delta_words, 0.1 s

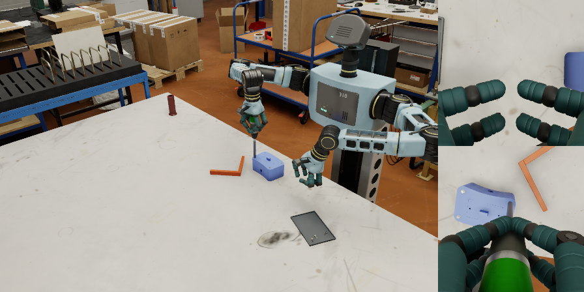R 97 733 1359, 2 100 1, -75 1 66, 0, tips 20 -5 125, 19 5 126, -19 11 128, -19 -15 130. L 254 838 1139, -34 92 20, -39 -34 86, 9, tips 19 13 107, 19 -12 107, -19 -13 107, -19 13 107. Base. Camera 929, -3 51 86, 100 6 0

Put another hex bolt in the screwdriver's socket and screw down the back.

R right 7 up 2 near 5 tipaway 2 tipleft 3t498514491i500473480m500466476r500538474 L right 7 down 9 near 32 tipaway 8 ccw 31 tipright 9 close 9t500495498i500507495m500508495r500493495 B500500500
